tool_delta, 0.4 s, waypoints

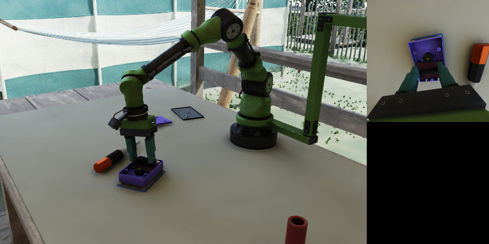R -115 481 985, 10 99 -4, -92 11 38, 49. Camera 548, 0 35 94, 100 -1 0

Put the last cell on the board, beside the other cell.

R500501507499500500494
